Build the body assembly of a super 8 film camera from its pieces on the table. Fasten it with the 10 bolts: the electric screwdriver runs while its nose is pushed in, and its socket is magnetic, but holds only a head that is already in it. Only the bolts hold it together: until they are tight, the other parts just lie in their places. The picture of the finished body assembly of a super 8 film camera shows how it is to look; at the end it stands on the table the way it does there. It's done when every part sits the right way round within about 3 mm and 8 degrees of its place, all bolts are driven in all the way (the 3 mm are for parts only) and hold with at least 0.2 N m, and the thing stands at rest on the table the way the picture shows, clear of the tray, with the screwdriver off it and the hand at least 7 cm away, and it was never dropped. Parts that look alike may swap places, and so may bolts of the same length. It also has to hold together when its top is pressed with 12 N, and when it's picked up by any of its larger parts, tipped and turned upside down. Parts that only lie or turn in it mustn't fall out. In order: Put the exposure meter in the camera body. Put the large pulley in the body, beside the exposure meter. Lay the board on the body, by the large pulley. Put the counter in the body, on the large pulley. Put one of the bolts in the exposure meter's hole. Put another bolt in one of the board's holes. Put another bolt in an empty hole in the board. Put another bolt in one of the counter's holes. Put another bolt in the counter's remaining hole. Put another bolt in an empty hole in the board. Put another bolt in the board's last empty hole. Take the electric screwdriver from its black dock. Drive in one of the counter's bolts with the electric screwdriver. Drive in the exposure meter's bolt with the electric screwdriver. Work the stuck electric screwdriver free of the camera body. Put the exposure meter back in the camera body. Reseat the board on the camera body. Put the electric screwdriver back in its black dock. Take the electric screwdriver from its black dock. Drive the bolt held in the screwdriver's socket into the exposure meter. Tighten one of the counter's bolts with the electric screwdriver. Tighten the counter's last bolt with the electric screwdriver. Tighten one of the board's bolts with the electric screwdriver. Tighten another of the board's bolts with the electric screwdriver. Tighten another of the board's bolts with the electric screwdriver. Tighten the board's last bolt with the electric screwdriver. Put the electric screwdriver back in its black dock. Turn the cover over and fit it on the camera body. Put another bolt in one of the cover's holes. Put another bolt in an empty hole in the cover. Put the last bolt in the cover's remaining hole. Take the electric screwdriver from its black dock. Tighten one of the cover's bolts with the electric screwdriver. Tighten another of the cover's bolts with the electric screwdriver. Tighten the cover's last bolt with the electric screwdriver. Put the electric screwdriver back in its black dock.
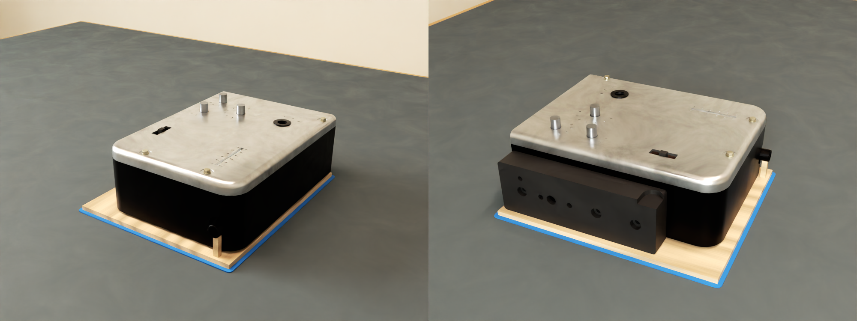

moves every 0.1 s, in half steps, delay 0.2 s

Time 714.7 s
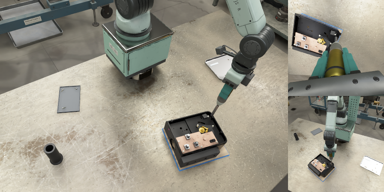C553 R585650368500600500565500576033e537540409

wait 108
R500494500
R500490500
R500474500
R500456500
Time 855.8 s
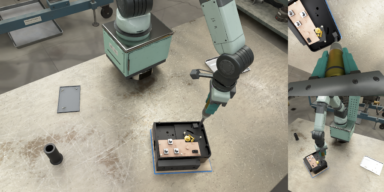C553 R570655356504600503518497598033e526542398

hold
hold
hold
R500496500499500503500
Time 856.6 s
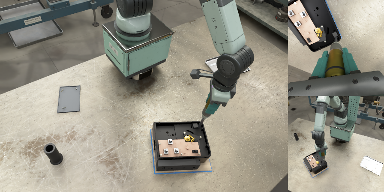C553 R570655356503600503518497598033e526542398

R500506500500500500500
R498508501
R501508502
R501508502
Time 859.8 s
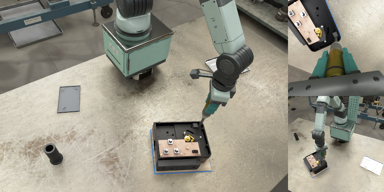C553 R570655356504600502518497598033e526542398

hold
hold
hold
hold
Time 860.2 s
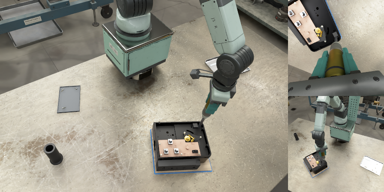C553 R570655356504600502518497598033e526542398

hold
hold
hold
hold
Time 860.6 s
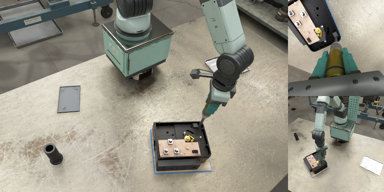C553 R570655356503600502518497598033e526542398

hold
hold
hold
hold
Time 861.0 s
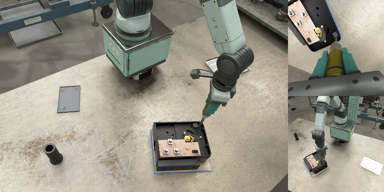C553 R570655356503600502518497598033e527542398

hold
hold
hold
hold
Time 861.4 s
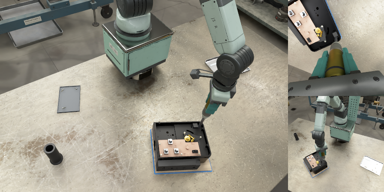C553 R570655356504600503518497598033e526542398

hold
hold
hold
hold
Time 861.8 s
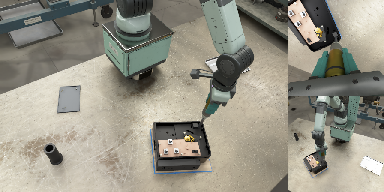C553 R570655356503600503518497598033e526542398

R500500500
R499502498498500501500
R497504499
R496506498
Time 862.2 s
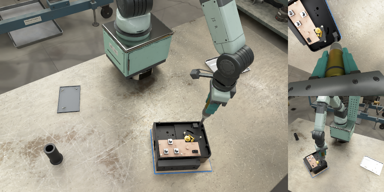C553 R570655356503600502518497598033e527542398

R496506498
R496508498498500504500
R495508496
R493508497
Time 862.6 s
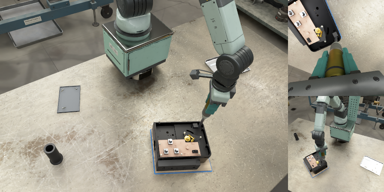C553 R570656356504600503518497598033e526542398

R493508497496502505500
hold
R493506497496502505500
R493506497
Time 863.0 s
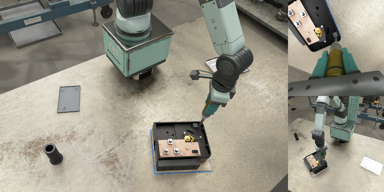C553 R570656356504600503517497598033e526542397

hold
hold
hold
hold
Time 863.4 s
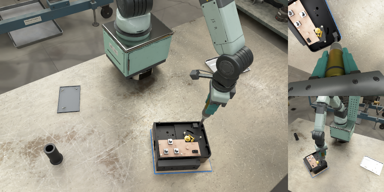C553 R570656356504600503518497598033e527542397

hold
hold
hold
hold
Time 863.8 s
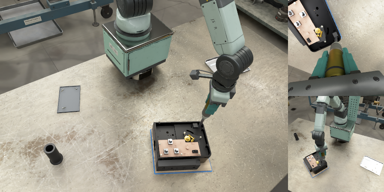C553 R570656356504600503518497598033e527542397

hold
hold
hold
hold
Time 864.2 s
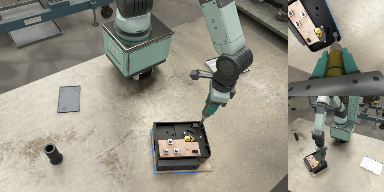C553 R570656356504600503518497598033e527542397

hold
hold
hold
hold
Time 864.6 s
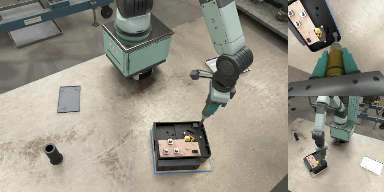C553 R570656356504600503518497598033e527542397

hold
hold
R496504498
R497502499497500502500
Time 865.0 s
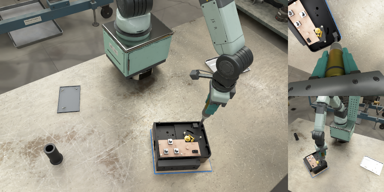C553 R570656356504600503518497598033e527542397

R497500499
R499498498498500501500
R500498500500500500500
R501498502
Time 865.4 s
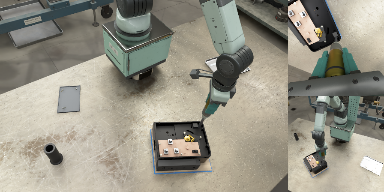C553 R570656356504600502518497598033e526542398

hold
hold
hold
hold
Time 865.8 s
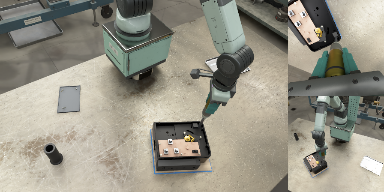C553 R570655356503600502518497598033e527542398

hold
hold
hold
hold
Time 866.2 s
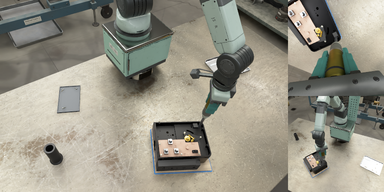C553 R570655356503600502518497598033e527542398

hold
hold
hold
hold
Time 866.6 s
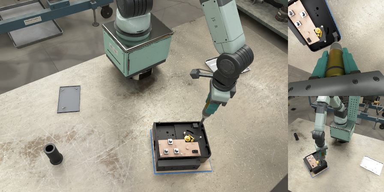C553 R570655356504600502518497598033e527542398

hold
hold
hold
hold
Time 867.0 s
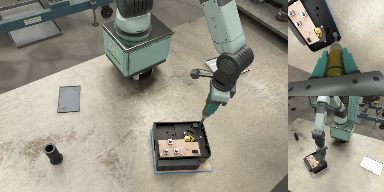C553 R570655356503600502518497598033e527542398

hold
hold
hold
hold
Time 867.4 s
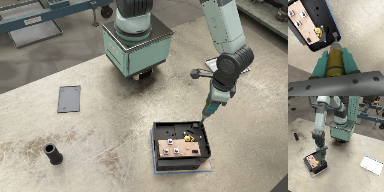C553 R570655356504600502518497598033e526542398

hold
hold
hold
hold
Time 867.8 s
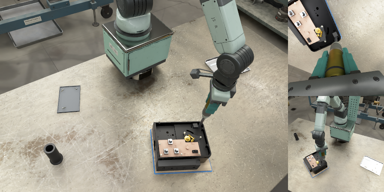C553 R570655356503600502518497598033e527542398

hold
hold
hold
hold
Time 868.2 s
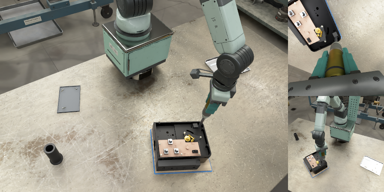C553 R570655356503600502518497598033e527542398

hold
hold
hold
hold
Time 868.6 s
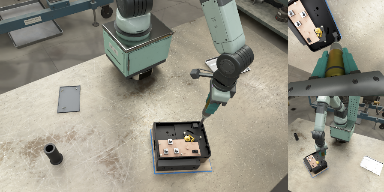C553 R570655356503600502518497598033e527542398

hold
hold
hold
hold
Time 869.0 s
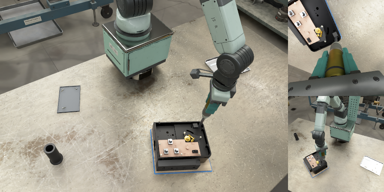C553 R570655356503600502518497598033e527542398

hold
hold
hold
hold
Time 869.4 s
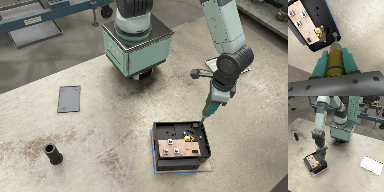C553 R570655356503600502518497598033e527542398

hold
hold
hold
hold
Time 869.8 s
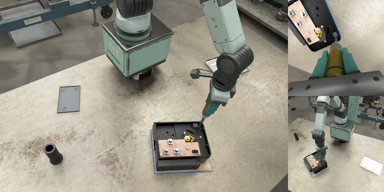C553 R570655356503600502518497598033e526542398

hold
hold
hold
hold
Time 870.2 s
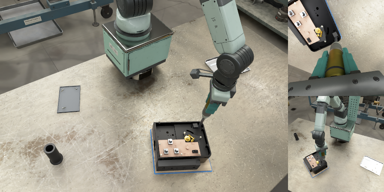C553 R570655356503600502518497598033e527542398

hold
hold
R500498500
R499500498501500497500
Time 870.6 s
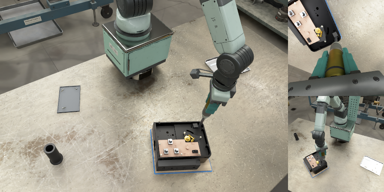C553 R570655356503600502518497598033e527542398

R498502497502500496500
R498506497502500496500
R496508498
R496510498502500496500
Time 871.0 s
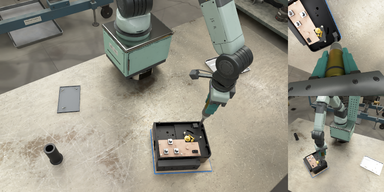C553 R570656355504600503518496598033e526542397

hold
R497508499502502496500
hold
hold
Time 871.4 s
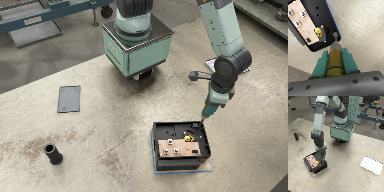C553 R570656355505600504517495598033e525543396

hold
hold
hold
hold
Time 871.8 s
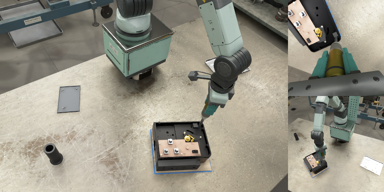C553 R570656355505600504518495598033e525543396

hold
hold
hold
hold
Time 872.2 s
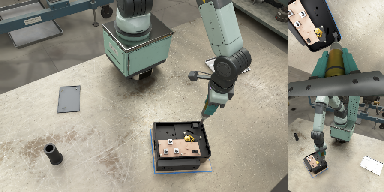C553 R570656355505600504518495598033e525543396

hold
hold
hold
hold
